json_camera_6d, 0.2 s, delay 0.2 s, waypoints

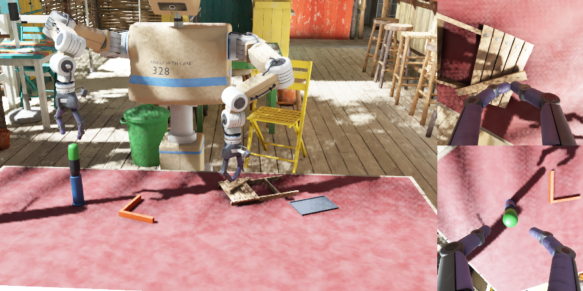R -502 -42 1593, -1 93 37, 84 21 -51, 64, tips 0 -41 146, 0 40 146. L 49 122 1715, -1 93 38, -75 25 -62, 0, tips 0 8 142, 0 -6 141. Base. Camera 828, 0 -93 -37
{"right": {"position": [-0.502, -0.042, 1.593], "rotation": [0.549, -0.306, 0.777, 0.836, 0.210, -0.508], "gripper": 0.064, "thumb": [0.000, -0.041, 0.146], "index": [0.000, 0.040, 0.146]}, "left": {"position": [0.049, 0.122, 1.715], "rotation": [0.666, 0.285, -0.690, -0.746, 0.246, -0.618], "gripper": 0.000, "thumb": [0.000, 0.008, 0.142], "index": [0.000, -0.006, 0.141]}, "base": [0.000, 0.000, 0.000]}

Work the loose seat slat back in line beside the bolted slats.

{"right": {"position": [-0.502, -0.042, 1.593], "rotation": [0.549, -0.305, 0.778, 0.836, 0.212, -0.507], "gripper": 0.064, "thumb": [0.000, -0.041, 0.146], "index": [0.000, 0.041, 0.146]}, "left": {"position": [0.047, 0.123, 1.711], "rotation": [0.865, 0.185, -0.466, -0.501, 0.320, -0.804], "gripper": 0.000, "thumb": [0.000, 0.002, 0.142], "index": [0.000, 0.000, 0.140]}, "base": [0.000, 0.000, 0.000]}
